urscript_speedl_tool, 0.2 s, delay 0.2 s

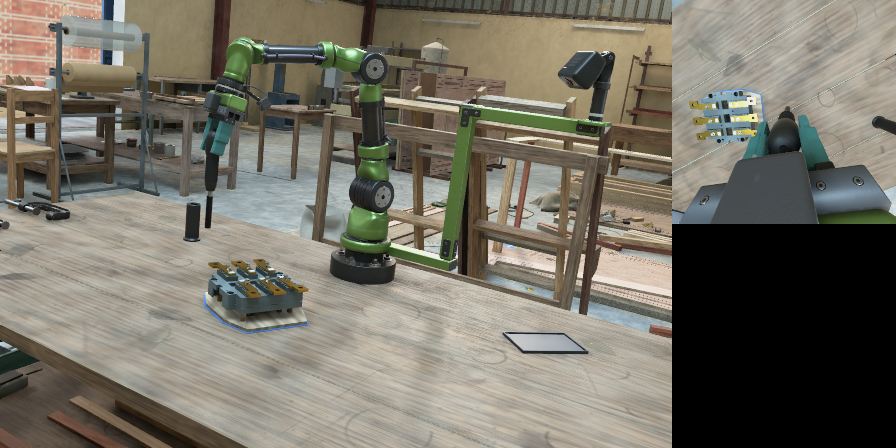R -255 217 1516, -21 96 -16, -62 -1 78, 37. Camera 532, 2 23 97, 99 -10 0

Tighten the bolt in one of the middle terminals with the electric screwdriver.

speedl(in_tool([0.010, -0.236, 0.003, 0.09, -0.01, -0.38]), a=5)
rq_move(254)
